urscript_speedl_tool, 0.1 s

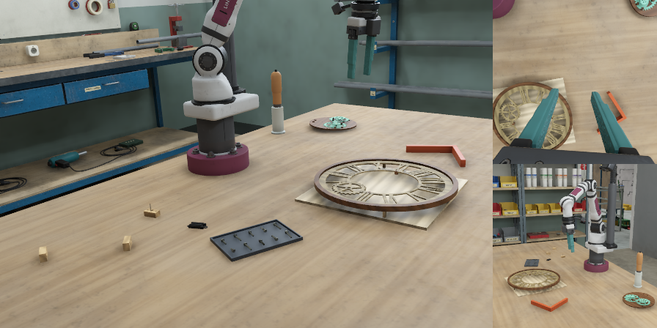R 280 190 1276, -6 99 9, 79 -1 62, 52. Camera 428, -2 31 95, 100 6 0

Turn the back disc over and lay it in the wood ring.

speedl(in_tool([0.154, 0.110, 0.117, -0.10, 0.18, 0.27]), a=5)
rq_move(121)
